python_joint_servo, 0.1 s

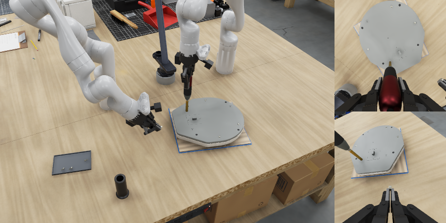R joints -49 41 -47 123 -16 32 89, 404 -237 877, 2 61 -80, 93 -31 -22, 2. L joints 54 24 -3 94 2 62 -103, 308 -45 972, 1 1 -100, 70 -71 0, 34. Camera 1199 -571 1741, -67 32 -67, 44 90 0
right.servo_j([-0.847, 0.719, -0.818, 2.140, -0.271, 0.562, 1.562])
right.gripper.move(0.002)
left.servo_j([0.949, 0.426, -0.061, 1.639, 0.042, 1.079, -1.801])
left.gripper.move(0.034)

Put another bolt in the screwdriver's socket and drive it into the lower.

right.servo_j([-0.837, 0.749, -0.868, 2.132, -0.222, 0.548, 1.648])
right.gripper.move(0.000)
left.servo_j([0.948, 0.425, -0.062, 1.645, 0.040, 1.073, -1.799])
left.gripper.move(0.020)
